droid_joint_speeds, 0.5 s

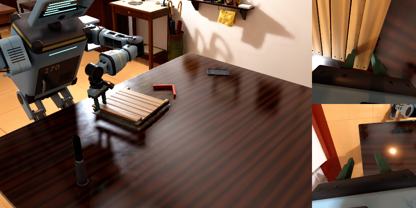R joints -39 70 89 116 92 -110 -3, 281 -572 198, 0 0 -100, -16 99 0, 58. L joints 118 16 -98 108 -94 89 102, 410 33 64, -2 12 -99, 16 -98 -12, 43. Torso joints 360. Base. Camera 1616 -866 920, -58 64 -50, 74 67 0

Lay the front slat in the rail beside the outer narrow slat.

[0.00, 0.00, 0.00, 0.00, 0.00, 0.00, 0.00, 0.47, -0.03, 0.01, -0.02, 0.00, -0.03, -0.02, -0.01, 0.65, 0.000, 0.000, 0.000, 0.000]
